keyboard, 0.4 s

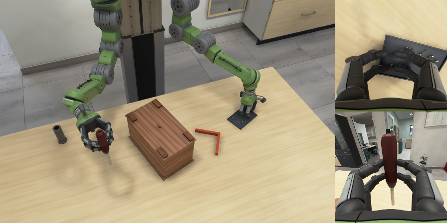R -226 842 571, 57 -1 -82, -82 5 -57, 23, tips 19 -21 144, 18 18 144, -18 19 144, -18 -20 144. L 455 1223 1036, 14 98 -10, -57 0 -82, 10, tips 18 13 131, 18 -13 131, -18 -13 130, -18 13 131. Base. Camera 1988, 0 76 65, 100 0 0

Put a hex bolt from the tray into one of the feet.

R> x15 L> f4 x5 thumb 0 -3 -1 index 0 4 -2 middle 0 4 -2 ring 0 -4 -2
